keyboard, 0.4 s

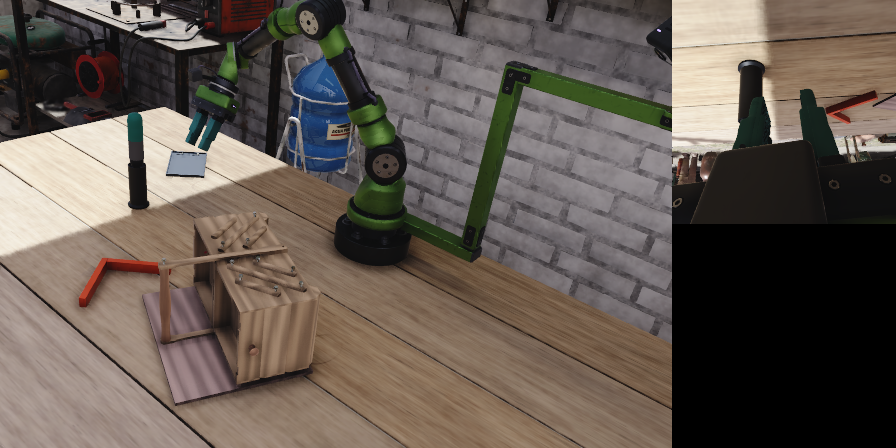R -254 562 1324, -33 85 -42, 84 5 -55, 29. Camera 708, 6 49 87, 99 -12 0

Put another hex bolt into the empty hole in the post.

> a16 f26 w60 k2 e16
